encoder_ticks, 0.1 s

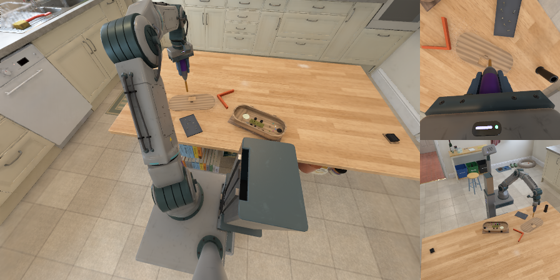R joints 62 35 -25 72 14 75 -42, 188 -575 235, 0 0 -100, 71 71 -1, 34. Torso joints 430. Base. Head -80 58. Camera -65 82 667, 9 -52 -85, -99 -17 0
2758,2447,1764,2872,2211,2906,1572,34,430,0,0,2048,1137,2709

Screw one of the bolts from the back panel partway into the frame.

2817,2474,1753,2846,2227,2911,1563,24,430,0,0,2048,1138,2709
